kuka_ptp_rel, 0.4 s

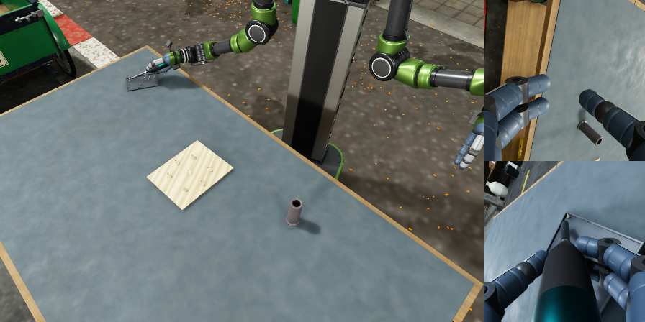R joints 90 -7 69 117 -61 17, 226 -678 65, 41 -80 -43, -72 0 -69, 21, tips 0 -20 146, 12 18 146, -12 19 146. L joints 68 1 112 70 -86 114, 400 541 257, 54 -8 -84, 82 -15 55, 26, tips 0 22 146, 12 -21 147, -12 -21 147. Torso joints 698. Base. Camera 1194 251 992, -56 -28 -78, -44 90 0

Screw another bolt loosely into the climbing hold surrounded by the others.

R: PTP_REL {A1 0.69, A2 1.97, A3 -3.32, A4 0.19, A5 -1.15, A6 -1.07}
R: GRIP(6.9)
L: GRIP(26.0)
